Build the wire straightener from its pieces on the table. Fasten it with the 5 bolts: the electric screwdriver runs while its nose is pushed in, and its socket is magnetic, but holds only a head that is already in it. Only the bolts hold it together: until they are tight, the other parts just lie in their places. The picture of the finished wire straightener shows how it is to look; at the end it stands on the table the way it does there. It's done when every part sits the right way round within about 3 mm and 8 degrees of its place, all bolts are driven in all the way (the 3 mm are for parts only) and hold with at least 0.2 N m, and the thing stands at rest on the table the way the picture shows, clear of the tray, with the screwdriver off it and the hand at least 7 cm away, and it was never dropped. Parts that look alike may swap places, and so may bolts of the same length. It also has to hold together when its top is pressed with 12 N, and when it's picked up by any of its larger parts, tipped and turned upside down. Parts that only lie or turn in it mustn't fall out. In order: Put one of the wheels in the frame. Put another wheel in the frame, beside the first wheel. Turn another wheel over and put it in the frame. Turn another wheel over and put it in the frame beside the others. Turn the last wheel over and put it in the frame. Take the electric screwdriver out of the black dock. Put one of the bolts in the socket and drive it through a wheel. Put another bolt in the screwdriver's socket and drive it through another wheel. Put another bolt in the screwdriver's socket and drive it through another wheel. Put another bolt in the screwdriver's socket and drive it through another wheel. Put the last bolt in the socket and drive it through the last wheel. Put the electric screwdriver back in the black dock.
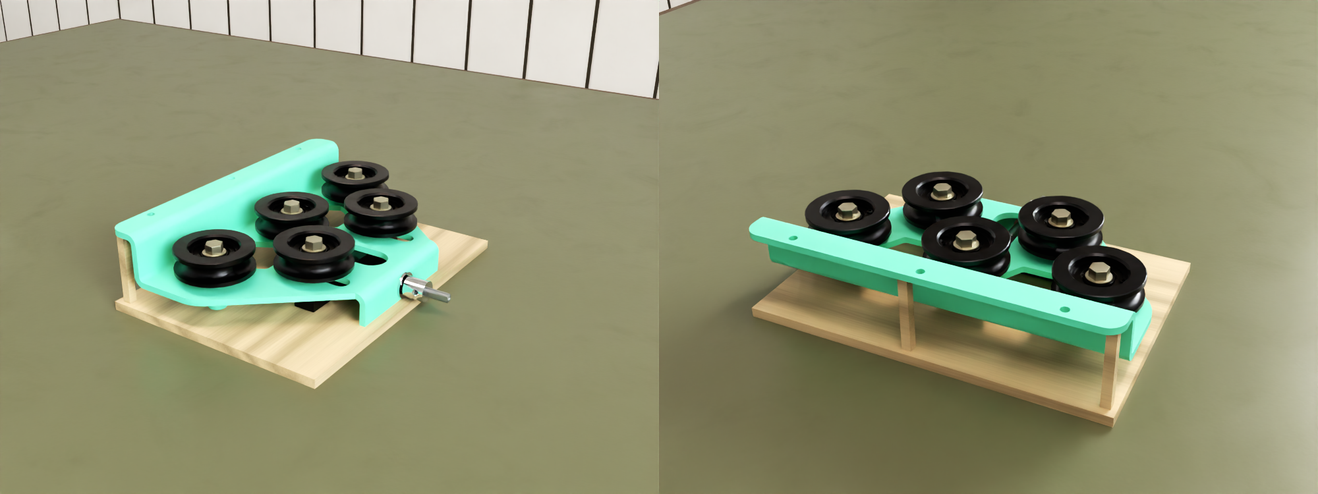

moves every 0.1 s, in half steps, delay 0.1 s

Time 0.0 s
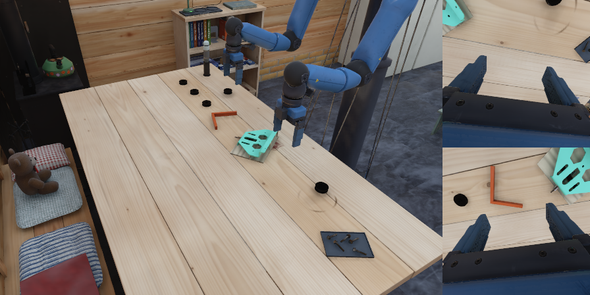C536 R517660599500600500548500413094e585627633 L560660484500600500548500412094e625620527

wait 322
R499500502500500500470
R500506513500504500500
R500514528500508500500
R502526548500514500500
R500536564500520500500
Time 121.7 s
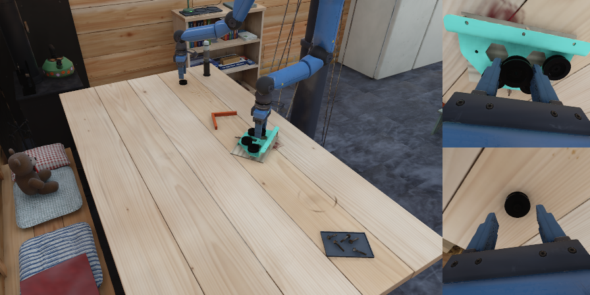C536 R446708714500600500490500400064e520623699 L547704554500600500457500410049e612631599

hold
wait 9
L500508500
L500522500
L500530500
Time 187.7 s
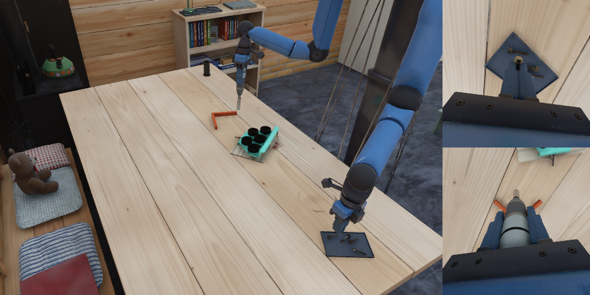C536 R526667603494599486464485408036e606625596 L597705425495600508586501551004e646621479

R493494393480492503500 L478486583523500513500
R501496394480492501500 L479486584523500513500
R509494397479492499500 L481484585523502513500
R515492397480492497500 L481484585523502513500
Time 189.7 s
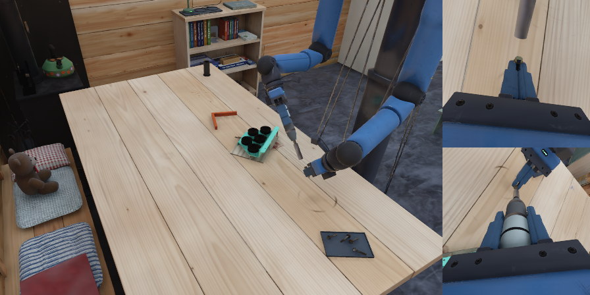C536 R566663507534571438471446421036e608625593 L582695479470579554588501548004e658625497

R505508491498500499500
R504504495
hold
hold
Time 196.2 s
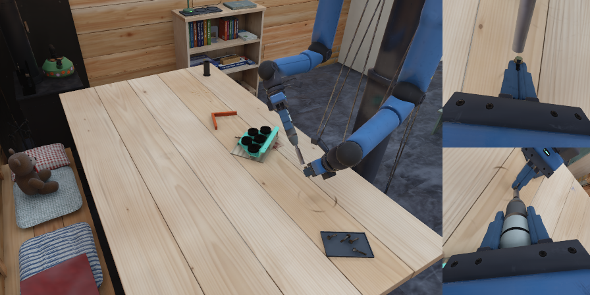C536 R567666505534571438470445422036e608625593 L582695479470579554588501548004e658625497

R503500499 L502498501
hold
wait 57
R502498501
R509498499
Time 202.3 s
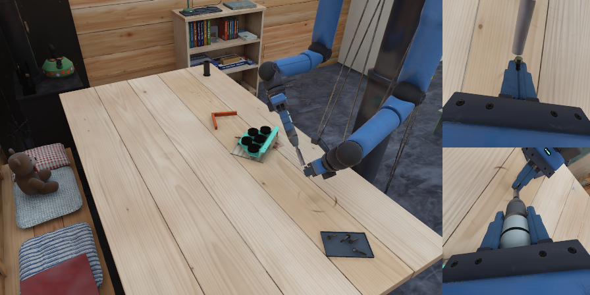C536 R568666504534571438470445422036e608625593 L583695479470579554588501548004e658625497

R511498498
R507498498 L500498500
R503498497
R503498497
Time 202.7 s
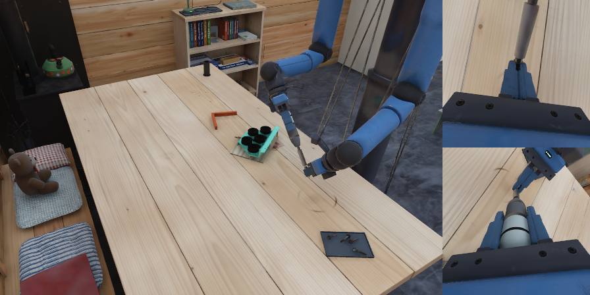C536 R569666504534571438470445422036e609625594 L583695479470579554588501548004e658625497

R503500499
hold
R500500500
hold
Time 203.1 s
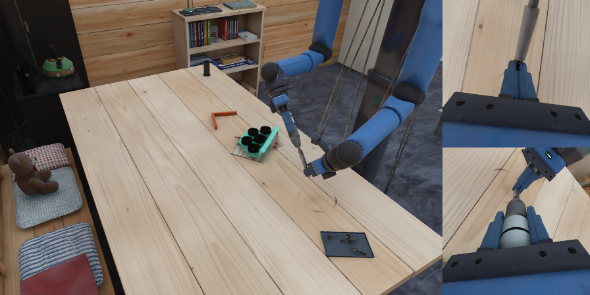C536 R570667503534571438470445422036e609625594 L583695479470579554588501548004e658625497

R500500500
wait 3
R502498501
hold
R500500500497496503500
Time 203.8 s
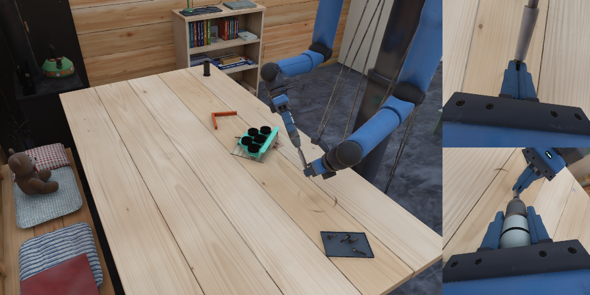C536 R570667503534571438470445422036e609625594 L583695479470579554588501548004e658625497

R500500500491484512500
R500498500488476521500
R503498499487474523500
R503500499487474523500
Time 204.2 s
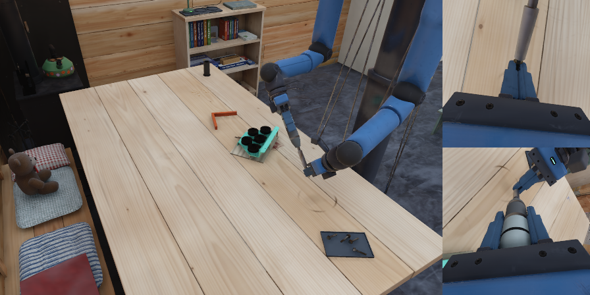C536 R569667504534570437487438423036e609625594 L583695479470579554588501548004e658625497

R502500501487474523500
R502498501487474523500
R502498501487474523500
R500500500487472523500
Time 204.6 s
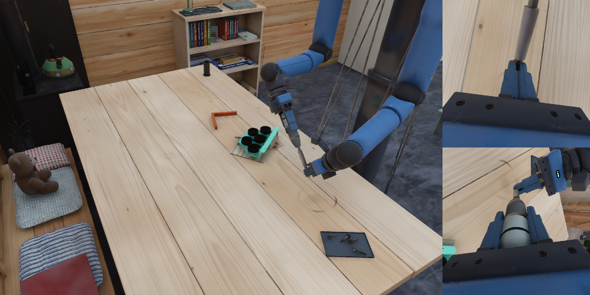C536 R570667504534570437514430430036e609625594 L583695479470579554588501548004e658625497

R500500500487472523500
R501500498487474523500
R501498498487474523500
R501498498487474523500
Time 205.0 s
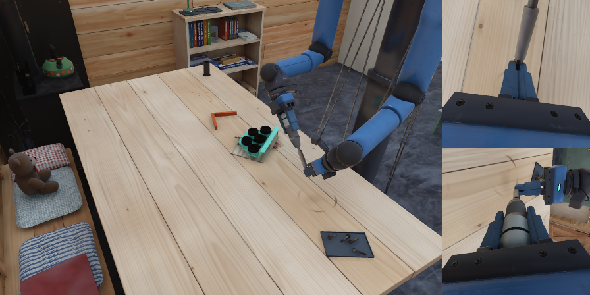C536 R569667504534570438540429442036e609625594 L583695479470579554587501548004e658625497

R501500498487474523500
R502500501487474523500
R502500501488474521500
R503500499488474521500
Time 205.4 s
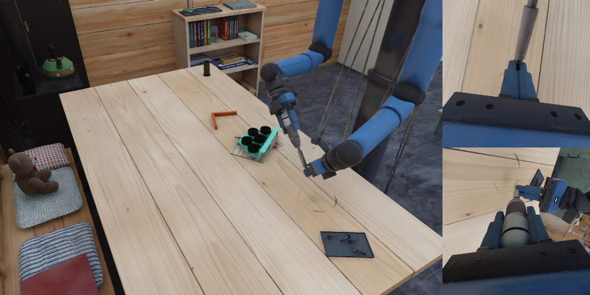C536 R569667504534570438563434460036e609625594 L583695479470579554588501548004e658625497

R501498498487474523500
R503498499487474523500
R503498499485474522500
R503500499489478517500
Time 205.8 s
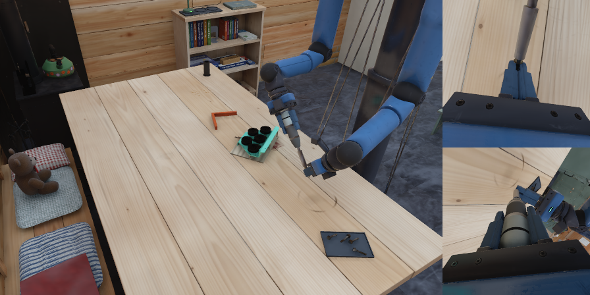C536 R569667503534571438578442477036e609625594 L583695479470579554588501548004e658625497

R503500499495488509500
R503502497
hold
R503502497
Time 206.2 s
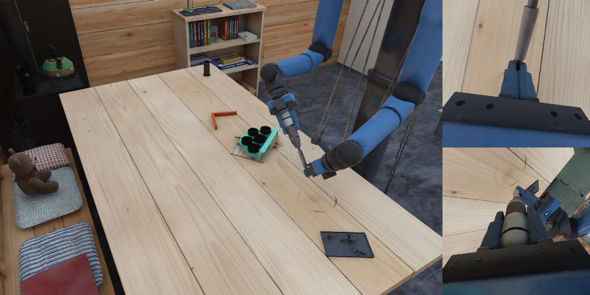C536 R570667503534570438585448489036e609625594 L583695479470579553587501548004e658625497

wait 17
R503500499
R501498503
R500494504
R500494504
R497492503
